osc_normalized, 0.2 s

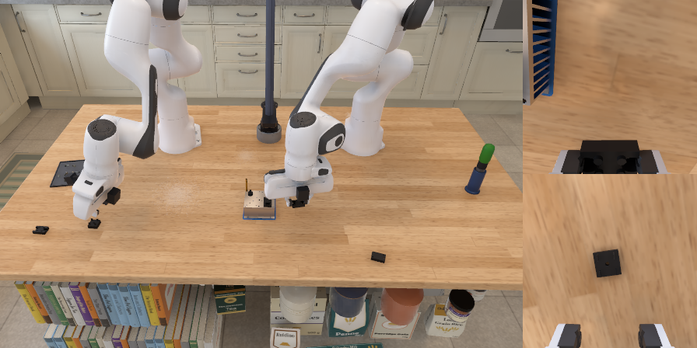R 524 -492 84, -3 -26 -97, -97 24 -4, 41. L 482 91 79, 1 1 -100, -21 98 0, 38. Camera 1416 6 894, -79 -2 -61, -2 100 0

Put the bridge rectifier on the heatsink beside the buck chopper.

[-0.011, -0.082, -0.086, -0.014, 0.047, 0.163, -0.04, -0.031, -0.105, 0.023, 0.003, -0.002, -0.397, 0.31]
